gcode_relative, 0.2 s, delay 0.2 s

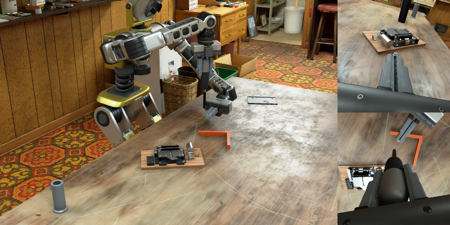R 453 -140 299, -4 3 -100, 67 74 0, 32. L 451 -104 92, 0 -99 -17, -100 0 0, 2. Base. Camera 1278 -1694 853, -50 78 -38, 84 53 -2

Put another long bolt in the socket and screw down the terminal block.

T1 G91 G1 X0.0 Y0.0 Z0.0 A0.0 B0.0 C0.0 S0.0
T2 G91 G1 X-0.2 Y-4.4 Z0.1 A0.0 B0.0 C0.0 S0.4
